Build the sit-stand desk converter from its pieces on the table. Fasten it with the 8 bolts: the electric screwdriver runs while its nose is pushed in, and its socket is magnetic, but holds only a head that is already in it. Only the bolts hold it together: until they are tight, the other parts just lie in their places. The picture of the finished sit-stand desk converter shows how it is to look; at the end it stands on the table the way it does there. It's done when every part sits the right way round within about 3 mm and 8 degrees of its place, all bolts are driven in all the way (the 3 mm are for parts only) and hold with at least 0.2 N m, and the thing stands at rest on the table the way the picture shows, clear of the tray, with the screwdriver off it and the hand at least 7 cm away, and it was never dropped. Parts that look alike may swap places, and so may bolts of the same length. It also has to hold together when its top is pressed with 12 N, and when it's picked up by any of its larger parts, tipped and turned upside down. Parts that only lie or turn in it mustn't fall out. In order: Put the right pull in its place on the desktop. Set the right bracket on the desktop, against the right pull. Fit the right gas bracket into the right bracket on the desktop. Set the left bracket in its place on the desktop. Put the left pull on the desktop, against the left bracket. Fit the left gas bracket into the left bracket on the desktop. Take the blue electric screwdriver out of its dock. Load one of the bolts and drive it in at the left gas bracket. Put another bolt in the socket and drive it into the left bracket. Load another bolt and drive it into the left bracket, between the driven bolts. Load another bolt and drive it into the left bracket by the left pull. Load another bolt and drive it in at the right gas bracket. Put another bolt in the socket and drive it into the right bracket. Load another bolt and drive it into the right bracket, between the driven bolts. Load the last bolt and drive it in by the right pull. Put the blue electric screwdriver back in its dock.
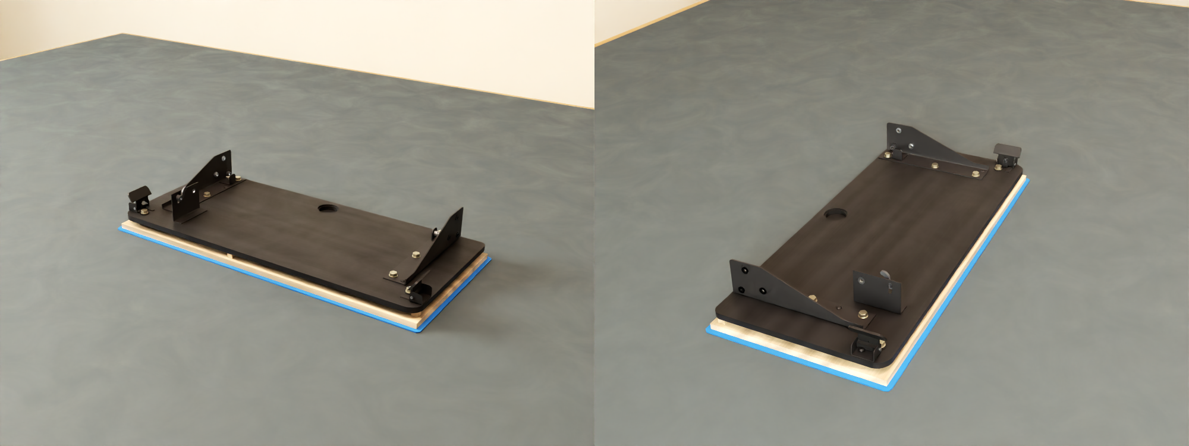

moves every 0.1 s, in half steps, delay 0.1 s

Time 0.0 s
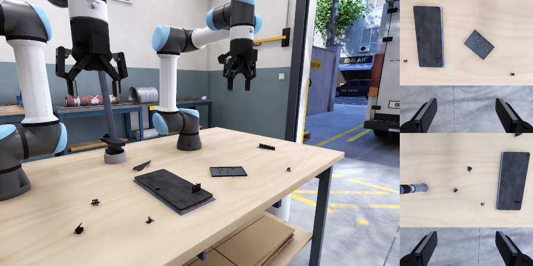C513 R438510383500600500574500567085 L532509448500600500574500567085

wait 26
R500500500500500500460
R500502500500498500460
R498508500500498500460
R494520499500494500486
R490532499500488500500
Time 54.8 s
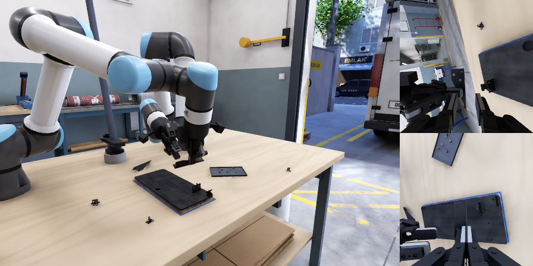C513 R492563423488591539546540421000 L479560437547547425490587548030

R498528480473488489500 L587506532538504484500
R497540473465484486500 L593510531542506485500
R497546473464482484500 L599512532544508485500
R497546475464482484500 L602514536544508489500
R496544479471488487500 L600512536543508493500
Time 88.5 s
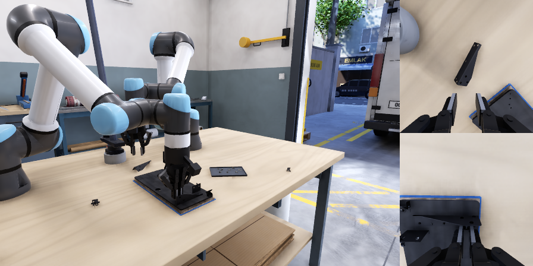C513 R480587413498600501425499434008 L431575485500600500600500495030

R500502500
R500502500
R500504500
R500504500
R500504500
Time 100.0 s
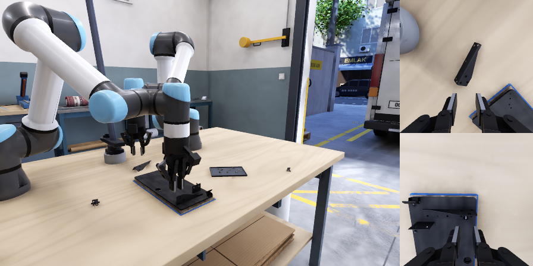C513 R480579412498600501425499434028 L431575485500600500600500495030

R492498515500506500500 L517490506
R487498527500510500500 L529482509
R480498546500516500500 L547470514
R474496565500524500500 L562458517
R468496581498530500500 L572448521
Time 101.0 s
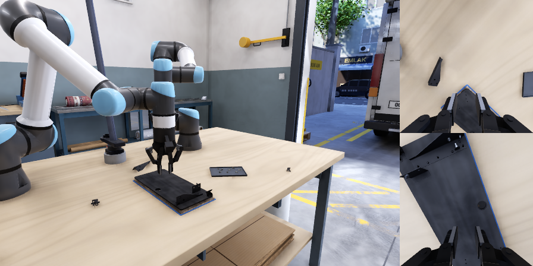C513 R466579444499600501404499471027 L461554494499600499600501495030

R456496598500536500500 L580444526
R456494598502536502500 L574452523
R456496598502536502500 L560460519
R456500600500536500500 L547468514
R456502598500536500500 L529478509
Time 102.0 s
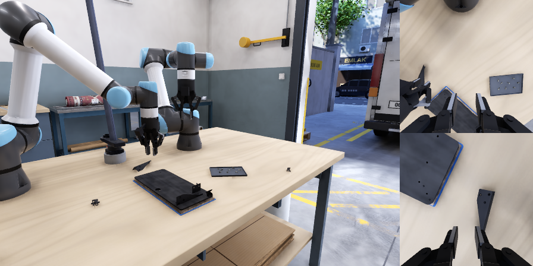C513 R443578497500600500408500539027 L483539502500600500600500495030

R478514550500520500500
R486520537502512500500
R494520519502508500500
R499514508
R500510504
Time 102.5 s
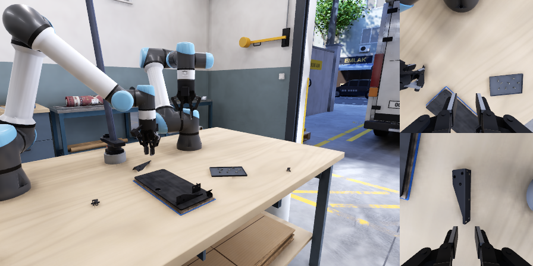C513 R439582507500600500414501552027 L483539502500600500600500495030

hold
R500502500
hold
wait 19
R500502498
R500504498
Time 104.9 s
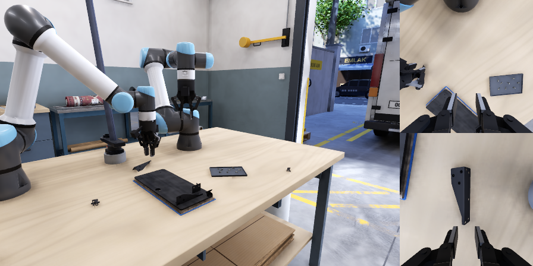C513 R439583507500600500414500552027 L483539502500600500600500495030

R500508498
R500516500
R500524500
R500528500
R498528500
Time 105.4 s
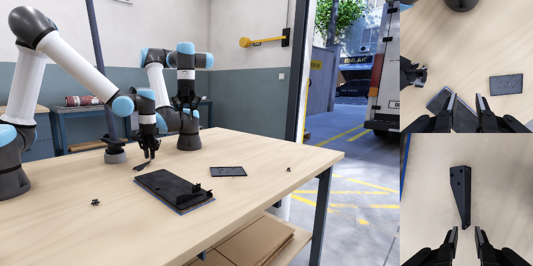C513 R439587507500600500414500552027 L483539502500600500600500495030

R498522500
R500516500
R500510500
hold
R500502500
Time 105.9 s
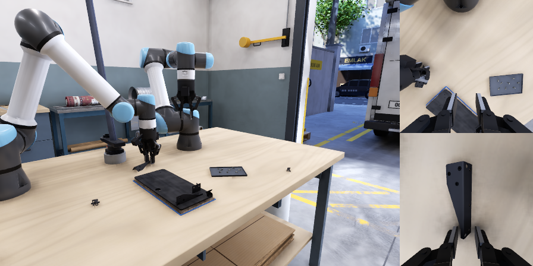C513 R439592507500600500414500552027 L483539502500600500600500495030

R500500500500500500473
hold
hold
hold
hold
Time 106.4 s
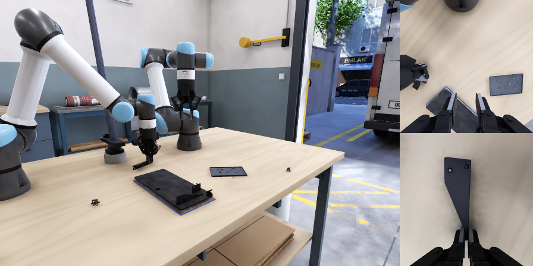C513 R439592507500600500414500552004 L483539502500600500600500495030

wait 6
R500498498
R500490498
R500478500
R500468502
R500466500
R500470500
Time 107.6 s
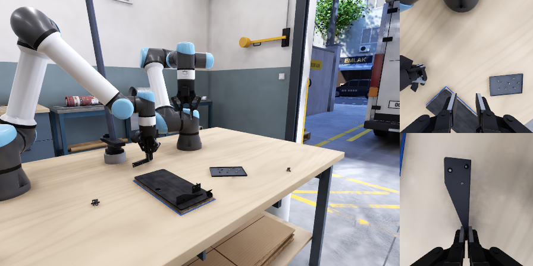C513 R438588507501600500414500552004 L483539502500600500600500495030

R500478500
R500488500
hold
hold
hold
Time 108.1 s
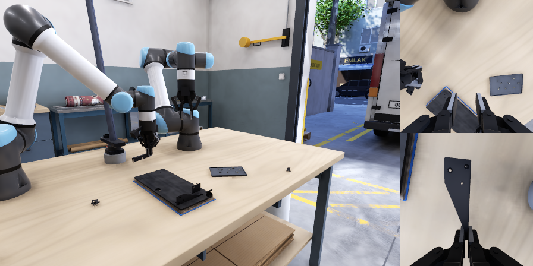C513 R438583507500600500414500552004 L483539502500600500600500495030

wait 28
R502498498 L500500498500500500480
R507496495498500498500 L500502498
R514494486497500492500 L501504490504502502500
R525490473496500481500 L499506478505504505500
R539484462495498473500 L497510461509504507500
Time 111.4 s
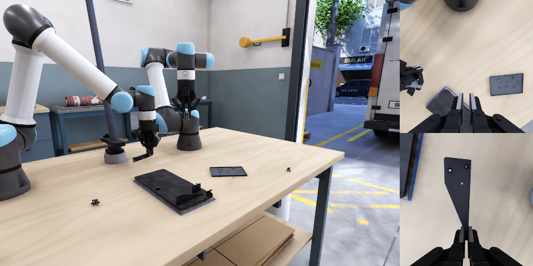C513 R440582505503600499414503552004 L483539501500600501600500494010

R554474450494498463500 L497512441511506511500
R568470440493498455500 L495516425514510516500
R577472431492498449500 L492516410518512518500
R579472425490498446500 L489520404520512518500
R577470425490498446500 L489522404520512518500
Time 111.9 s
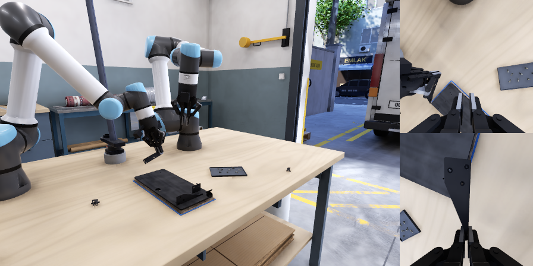C513 R456576491537593495420535549004 L482543484489598514598513488010

R575466426490498446500 L493524405518514520500
R570466434490498448500 L497524407518512520500
R563470443491498455500 L498526413518510518500
R552478456494500463500 L499526427514510516500
R538484468495500473500 L494526447511508513500
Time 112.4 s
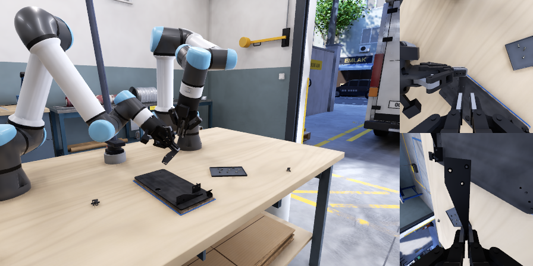C513 R475567472574567490443570543004 L480549458476591534593532481010

R522492482496500483500 L490526467507506509500
R509496493499500492500 L490524485504502504500
R504498498 L495520495502500502500
L498514500
L500508502
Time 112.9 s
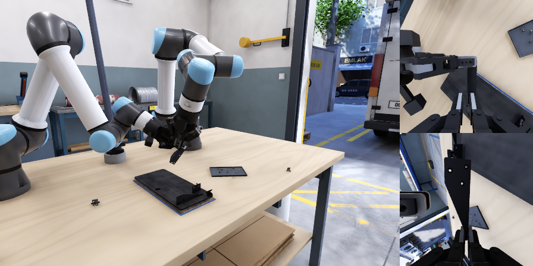C513 R480564468582556489453578542004 L478556450471587541589540479010

R500500500 L500504502
hold
hold
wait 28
L500502500
L500506502
